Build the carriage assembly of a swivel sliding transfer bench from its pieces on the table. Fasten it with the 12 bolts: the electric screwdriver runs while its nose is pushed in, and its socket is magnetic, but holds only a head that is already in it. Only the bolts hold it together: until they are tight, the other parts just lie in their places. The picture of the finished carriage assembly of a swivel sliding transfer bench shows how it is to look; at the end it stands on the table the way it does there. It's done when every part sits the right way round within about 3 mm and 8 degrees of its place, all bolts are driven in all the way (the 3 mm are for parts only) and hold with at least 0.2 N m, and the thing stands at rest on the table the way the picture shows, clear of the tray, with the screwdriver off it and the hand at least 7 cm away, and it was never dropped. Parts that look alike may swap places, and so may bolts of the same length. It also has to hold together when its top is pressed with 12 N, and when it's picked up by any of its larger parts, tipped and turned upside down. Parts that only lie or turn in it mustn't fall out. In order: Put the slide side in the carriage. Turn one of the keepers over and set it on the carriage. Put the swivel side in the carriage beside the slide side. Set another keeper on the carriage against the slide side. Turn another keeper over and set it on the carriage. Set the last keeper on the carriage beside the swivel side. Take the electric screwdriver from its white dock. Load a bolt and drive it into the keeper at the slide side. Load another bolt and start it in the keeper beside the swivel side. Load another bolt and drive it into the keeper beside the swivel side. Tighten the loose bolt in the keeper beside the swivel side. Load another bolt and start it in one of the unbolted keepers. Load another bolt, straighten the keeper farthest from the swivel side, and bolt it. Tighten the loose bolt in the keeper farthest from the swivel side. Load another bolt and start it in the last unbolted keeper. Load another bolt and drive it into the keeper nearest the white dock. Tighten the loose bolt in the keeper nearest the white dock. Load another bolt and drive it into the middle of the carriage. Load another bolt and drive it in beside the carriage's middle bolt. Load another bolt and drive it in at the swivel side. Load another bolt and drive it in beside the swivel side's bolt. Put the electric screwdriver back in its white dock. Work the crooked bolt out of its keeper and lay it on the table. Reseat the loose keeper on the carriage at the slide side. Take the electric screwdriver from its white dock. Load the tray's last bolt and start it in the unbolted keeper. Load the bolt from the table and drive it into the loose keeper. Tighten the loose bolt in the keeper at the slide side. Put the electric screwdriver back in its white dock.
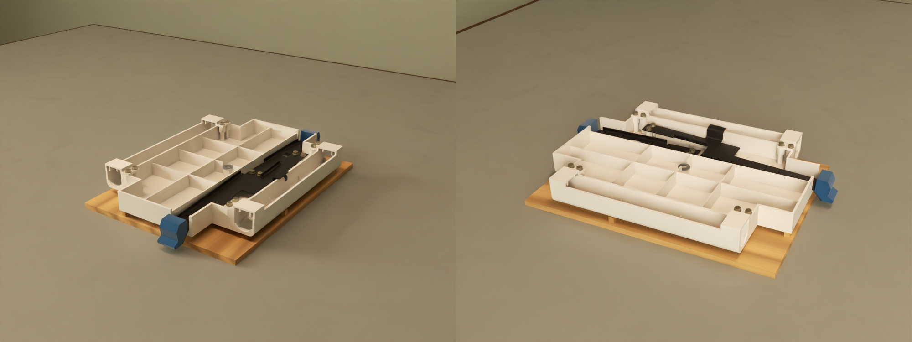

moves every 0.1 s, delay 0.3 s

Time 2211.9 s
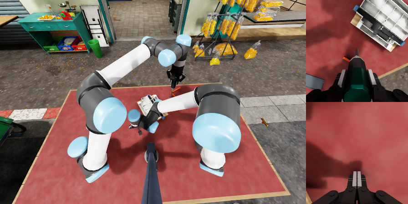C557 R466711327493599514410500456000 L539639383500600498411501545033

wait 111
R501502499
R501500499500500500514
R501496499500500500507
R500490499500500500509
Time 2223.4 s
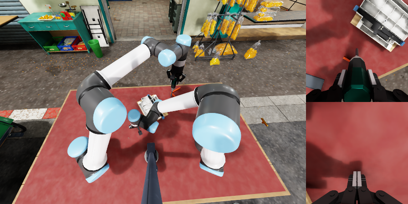C557 R466711327493599514410499456000 L539639383500600498411501545033

R497488496498504500500
R494489491496509500500
R492493488494513500500
R491498487493515500500
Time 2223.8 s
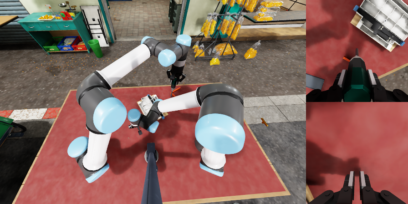C557 R466708326493599513409499458009 L539639383500600498411501545033

R490501486492516500500
R490501485492516500503
R491500485492516500500
R492500486492515500500
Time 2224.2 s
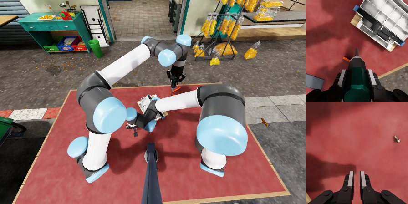C557 R462707320495600504402496480009 L540639383500600498411501545033

R490500485492516500500
R490501484492516500503
R490501484492516500500
R490501485492516500500
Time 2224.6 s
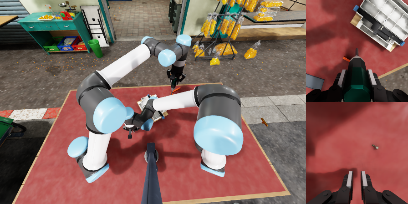C557 R458707314495600494400495505012 L539639383500600498411501545033

R490500485492516501500
R491500486493515501500
R492500488494513500500
R494501490495510500505
